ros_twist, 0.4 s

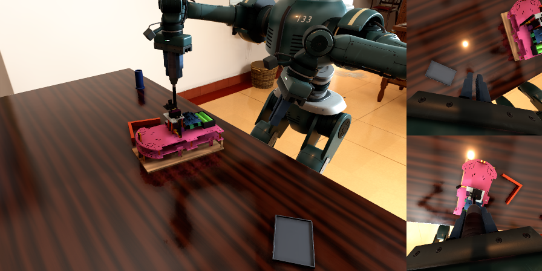R 501 -125 288, 1 0 -100, 34 -94 0, 31. L 444 247 259, 27 -22 -94, -64 -77 0, 9. Base. Camera 1024 696 634, -53 -68 -51, -79 62 0

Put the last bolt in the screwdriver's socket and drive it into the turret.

right_twist: {linear: {x: 0.000, y: 0.000, z: -0.005}, angular: {x: 0.00, y: 0.00, z: 0.00}}
right_gripper: {position: 0.000}
left_twist: {linear: {x: 0.000, y: 0.000, z: 0.000}, angular: {x: 0.00, y: 0.00, z: 0.00}}
left_gripper: {position: 0.010}
cmd_vel: {linear: {x: 0.000, y: 0.000}, angular: {z: 0.000}}
